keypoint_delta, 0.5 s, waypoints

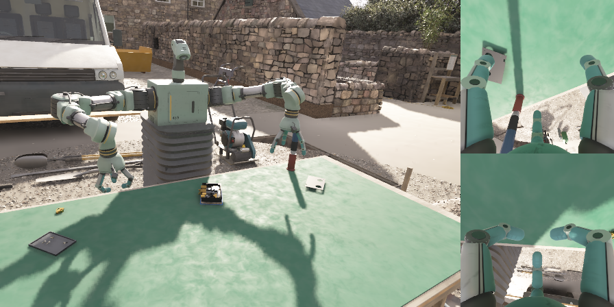R -394 550 1027, 3 98 21, -100 2 5, 46, tips 0 -31 132, 27 15 133, -27 16 133. L 290 450 1314, 0 100 1, -86 0 -50, 142, tips 0 82 147, 71 -41 147, -71 -41 147. Base. Camera 650, 2 35 94, 100 -7 0

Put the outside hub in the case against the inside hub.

R421503490466511421528495536i500500500m500500500 L500500500500500500500500500 B500500500
